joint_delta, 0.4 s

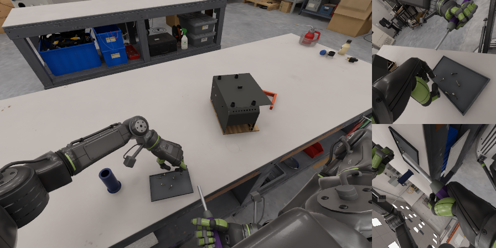R joints 37 67 -125 122 -117 -46 -50, 194 -106 79, 34 81 47, 33 37 -87, 0, tips 34 64 103, 20 39 67, 5 37 67, -9 32 65, -22 33 65. L joints 72 -1 -96 60 115 -63 -77, 403 -138 30, -2 -3 -100, 61 79 -4, 5, tips 17 -32 106, 18 -62 108, 6 -43 74, -10 -40 66, -21 -39 60. Torso joints 397. Base. Head -26 46. Camera 94 -39 607, 62 -31 -72, -44 -90 0

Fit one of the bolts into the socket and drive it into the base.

R471505494494502525431500t500501499i501508491m500508489r498510484l500505481 L496485502476502488482501t500500500i500500500m500500500r500500500l500500500 B500500500 E501500
